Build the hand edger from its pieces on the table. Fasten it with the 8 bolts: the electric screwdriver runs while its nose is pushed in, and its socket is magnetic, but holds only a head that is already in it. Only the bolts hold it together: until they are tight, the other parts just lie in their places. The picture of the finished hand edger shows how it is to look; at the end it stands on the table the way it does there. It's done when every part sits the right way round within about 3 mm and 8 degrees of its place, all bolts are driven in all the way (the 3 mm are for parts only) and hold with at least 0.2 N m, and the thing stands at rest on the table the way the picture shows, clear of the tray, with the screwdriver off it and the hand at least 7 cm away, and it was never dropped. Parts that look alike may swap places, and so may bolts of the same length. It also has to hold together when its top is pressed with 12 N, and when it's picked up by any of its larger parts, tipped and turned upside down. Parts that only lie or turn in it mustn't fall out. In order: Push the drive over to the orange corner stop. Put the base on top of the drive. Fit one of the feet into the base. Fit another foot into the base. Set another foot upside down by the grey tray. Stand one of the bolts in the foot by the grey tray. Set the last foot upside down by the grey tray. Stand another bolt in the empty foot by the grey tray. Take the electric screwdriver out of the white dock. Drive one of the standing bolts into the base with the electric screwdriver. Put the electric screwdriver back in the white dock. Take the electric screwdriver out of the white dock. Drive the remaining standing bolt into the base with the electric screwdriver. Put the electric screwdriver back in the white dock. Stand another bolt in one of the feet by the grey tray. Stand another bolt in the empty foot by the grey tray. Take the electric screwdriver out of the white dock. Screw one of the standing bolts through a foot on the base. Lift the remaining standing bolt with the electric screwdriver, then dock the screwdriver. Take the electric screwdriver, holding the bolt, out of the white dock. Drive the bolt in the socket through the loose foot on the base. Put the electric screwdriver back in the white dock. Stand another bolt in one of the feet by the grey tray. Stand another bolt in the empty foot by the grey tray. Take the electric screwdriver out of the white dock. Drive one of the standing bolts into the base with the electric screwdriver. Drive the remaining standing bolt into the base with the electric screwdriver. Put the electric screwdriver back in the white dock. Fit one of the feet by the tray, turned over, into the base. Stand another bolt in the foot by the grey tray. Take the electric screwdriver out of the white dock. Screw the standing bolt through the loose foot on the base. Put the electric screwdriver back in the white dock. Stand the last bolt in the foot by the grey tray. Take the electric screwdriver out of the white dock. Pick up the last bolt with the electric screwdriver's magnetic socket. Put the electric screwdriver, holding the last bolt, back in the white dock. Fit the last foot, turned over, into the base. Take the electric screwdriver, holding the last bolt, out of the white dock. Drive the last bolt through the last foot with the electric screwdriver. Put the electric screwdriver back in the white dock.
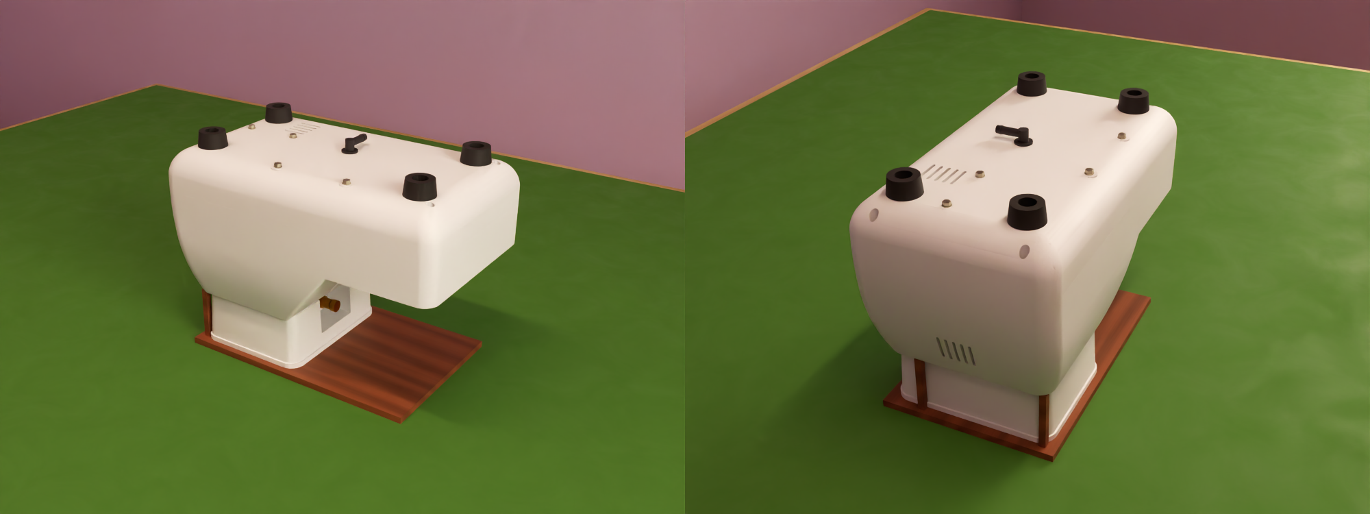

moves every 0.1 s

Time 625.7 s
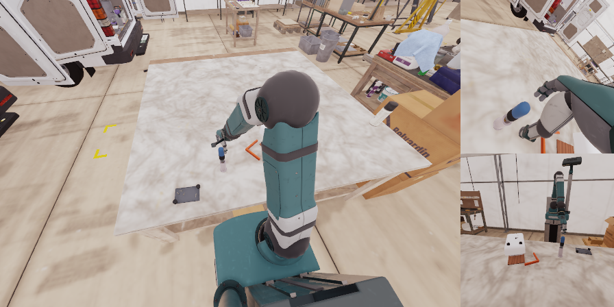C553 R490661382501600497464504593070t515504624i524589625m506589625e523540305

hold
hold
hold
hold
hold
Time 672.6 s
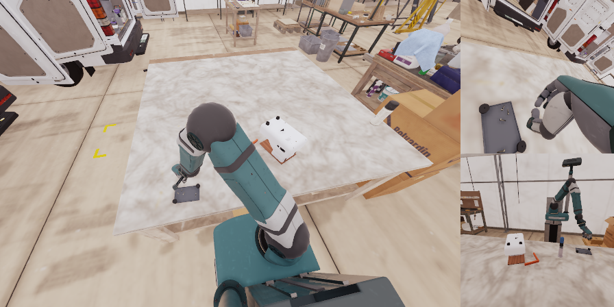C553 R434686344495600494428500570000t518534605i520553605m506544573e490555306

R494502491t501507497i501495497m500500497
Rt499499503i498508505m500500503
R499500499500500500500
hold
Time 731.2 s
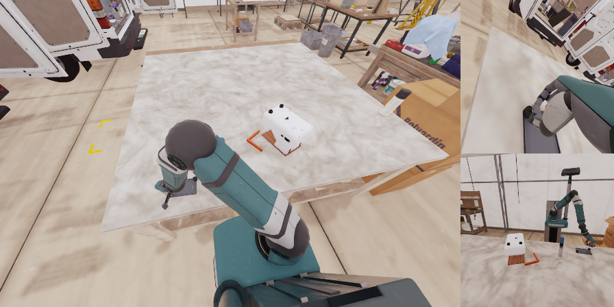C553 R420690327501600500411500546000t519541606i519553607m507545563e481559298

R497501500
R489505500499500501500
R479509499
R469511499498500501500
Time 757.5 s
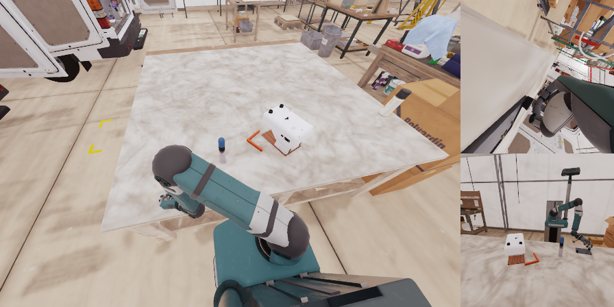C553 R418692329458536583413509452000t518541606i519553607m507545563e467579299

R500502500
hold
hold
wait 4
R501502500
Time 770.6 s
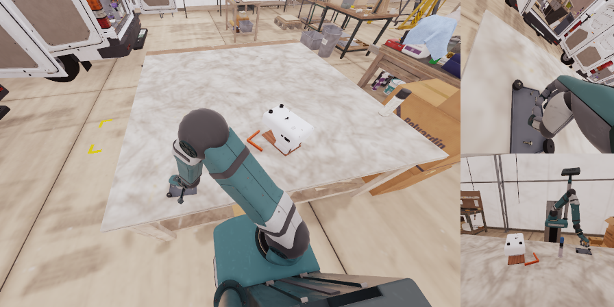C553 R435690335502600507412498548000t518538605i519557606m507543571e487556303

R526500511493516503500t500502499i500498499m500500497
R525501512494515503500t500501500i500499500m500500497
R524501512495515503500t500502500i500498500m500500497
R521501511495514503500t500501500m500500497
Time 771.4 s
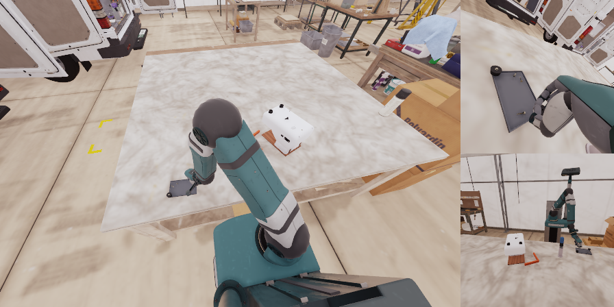C553 R450690341493600494434500575000t518542605i519553606m507544563e493554308

hold
Rm500501499
Ri501497499
Rt501503499
hold
Ri500497499
Rt500504498
hold
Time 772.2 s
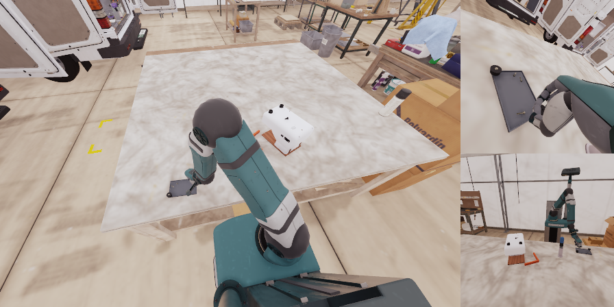C553 R450690341493600494434500575000t518542605i519553607m507545563e494554308

Ri500496498
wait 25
R501501500501499499500
R501503501502496498500
R501504501504492496500
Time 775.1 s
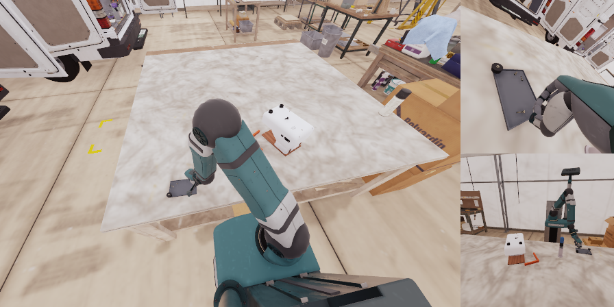C553 R450691342496600496431500572000t518542605i519553606m507545563e493554308

R500506502507489495500
R499507502508487494500
R499508502508486494500
R499508503508486494500
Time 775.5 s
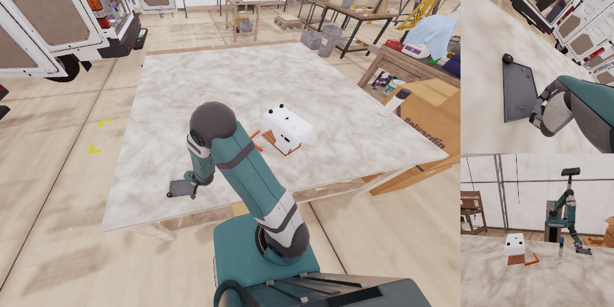C553 R450694343504600508418499557000t518542605i519553606m507545563e491557309

R500508503508487494500
R500508502507489495500
R500507501505492497500
R500507500503495498500
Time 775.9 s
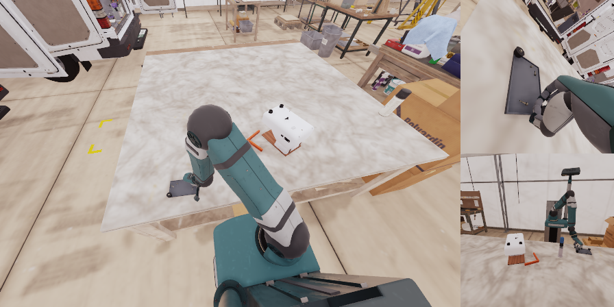C553 R450698344509598518410500544000t518542605i519553606m507545563e489560311

R500507498
R499506496500499500500
R498503494500499500500
R498501493500498500500
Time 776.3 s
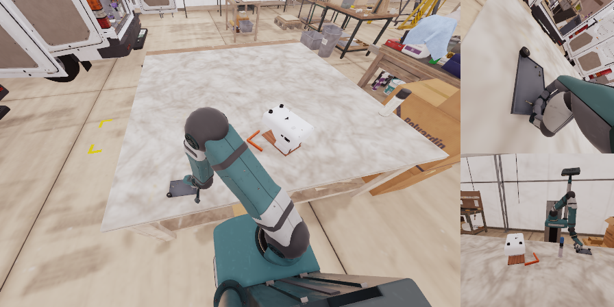C553 R450700342509598519409500542000t518542605i519553606m507545563e487561311

R497500492500498500500
R496500492500498500500
R496500491500498500500
R497497493
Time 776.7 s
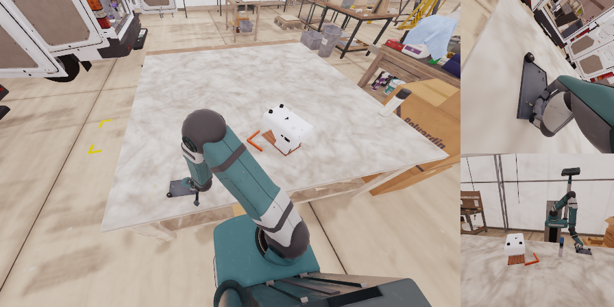C553 R448700339508598519408500539000t518542605i519553606m507545563e486561310

R499492497499500500500
R501490501498504501500
R503492503496507503500
R505495503494511504500
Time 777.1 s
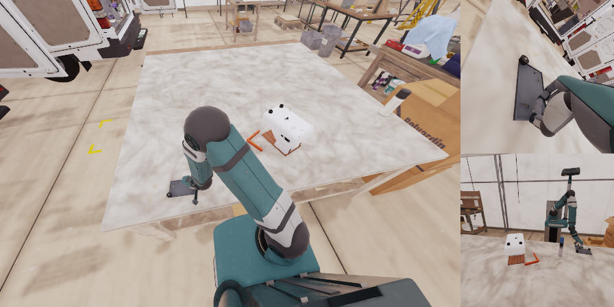C553 R449696339507599514411500546000t518542605i519553606m507545563e488558308

R506495504493513505500
R506494504493514506500
R505494505492515506500
R505495504492515505500
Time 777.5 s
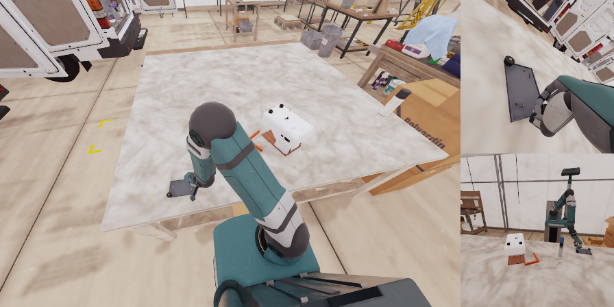C553 R451694340500600502424499565000t518542605i519553606m507545563e491557309

R505495504493514505500
R505495503494512505500
R504496502496508503500
R503498501498505502500
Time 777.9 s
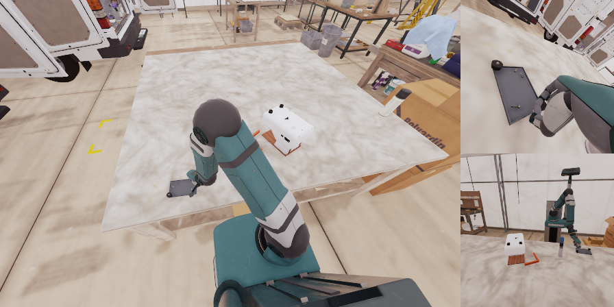C553 R452692341494600495434500575000t518542605i519553606m507545563e493555309

R502499501499502501500
hold
hold
hold
hold
R500500500
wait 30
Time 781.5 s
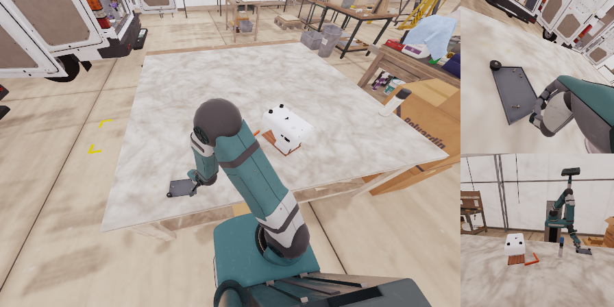C553 R453692341494600494435500576000t518542605i519553606m507545563e494555309

R499501499501498499500t500503499i500498499m500500502
R497503497503495499500t500498500i500502500m500500504
R494505495505491498500t500495501i499505501m499500507
R493506493506488497500t500495501m499499509
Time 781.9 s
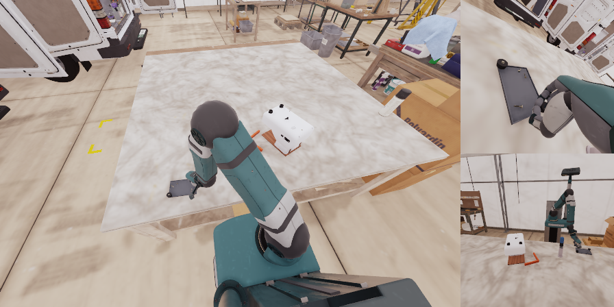C553 R451693340496600498430498571000t518540606i519555607m507544567e492556309

R492506491507487497500t500493501i499506501
R492506490507487497500t500496500i500503500m500499504
R493507492506489497500t500496500i500503500m500500502
R495508494505491498500
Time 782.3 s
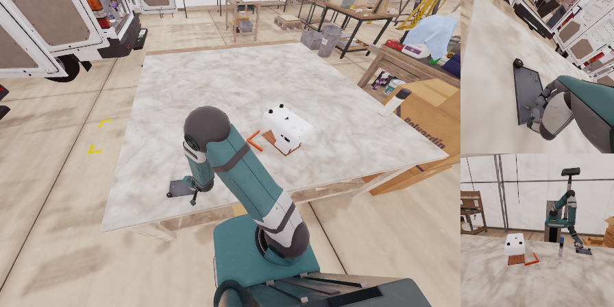C553 R448697337501600509417496555004t518533606i518561608m506543574e488558308

R496510496503495499500
R498511498501498500500t500499500
R499508499
hold
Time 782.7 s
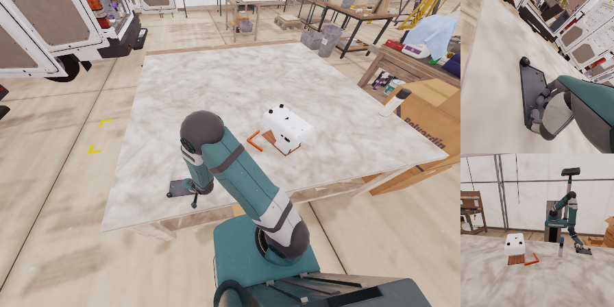C553 R447700336501599511415495552005t518532606i518561608m506543574e485562309

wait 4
R501501500
hold
hold
R500501500
hold
Rt500499501
hold
Rt500500501i500499500
Rt500503499i500497499m500500498
Rt500504498i500496498m500500497
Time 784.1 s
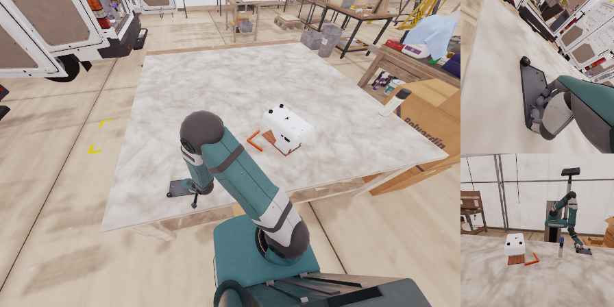C553 R447701336501599511415495552003t518534606i518560607m506543573e485562310

Rt500504498i500496498m500500497
Rm500500497
R500501500t500502500m500500497
Ri500499500m500500497
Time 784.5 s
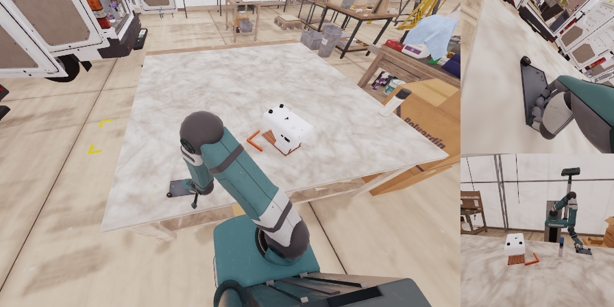C553 R447701336501599511415495552000t518537605i519557606m506543569e485563310

R500501500t500502500i500498500m500500497
Rm500500497
Rt500502500i500498500m500500497
Rm500500497
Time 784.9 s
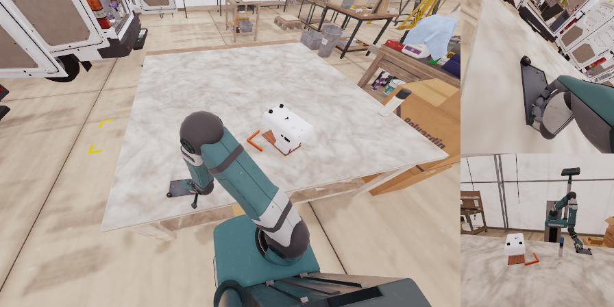C553 R447701336501599511415495552000t517538605i519555606m506543566e485563310

R500502501t500503500m500501498
Rt501503499i501498499m500501498
R500501500
Ri500497499m500501499
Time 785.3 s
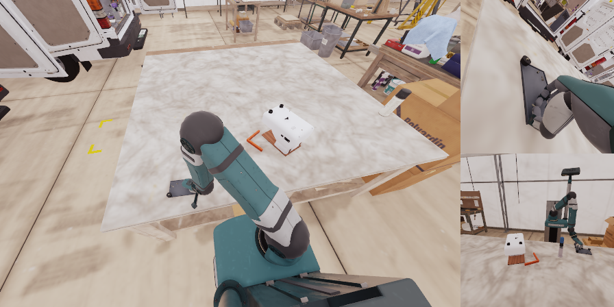C553 R447701336501599511415495552000t518538605i519555607m506544563e485563310

hold
hold
Rt501503499
hold
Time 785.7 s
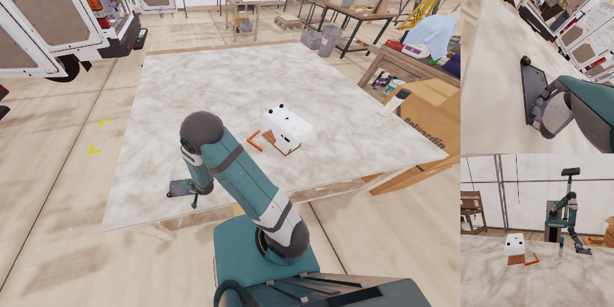C553 R447701336501599511415495552000t518538605i519555607m506545563e484563310

hold
hold
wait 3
R500500500
hold
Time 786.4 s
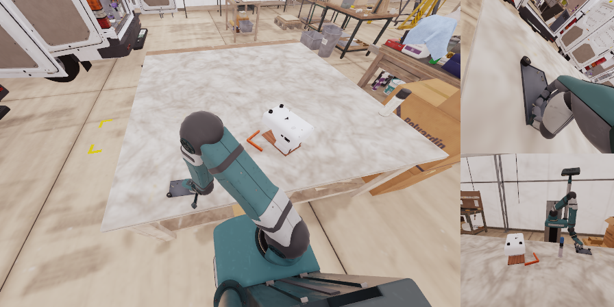C553 R447701336501599511415495552000t518538605i519555607m506545563e485563310

Rt500503499
R500501501
hold
hold
R500500500i501497498
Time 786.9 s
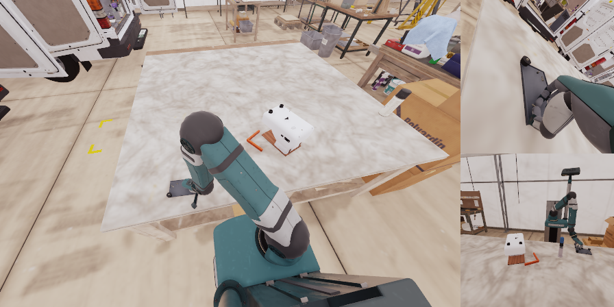C553 R447701336501599511415495552000t518538605i519555607m506545563e485563310

hold
R500500500
hold
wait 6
R500499500
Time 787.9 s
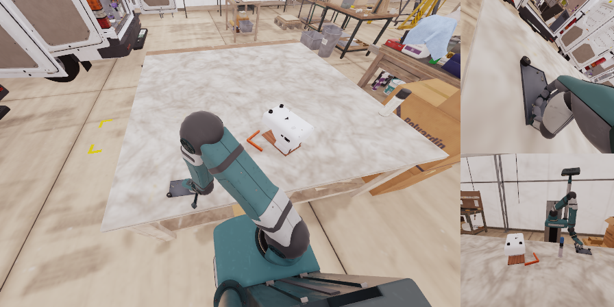C553 R447701336501599511415495552000t518539605i519555607m506545563e485563310

R500497500
R501495500
R501495500
R500496500
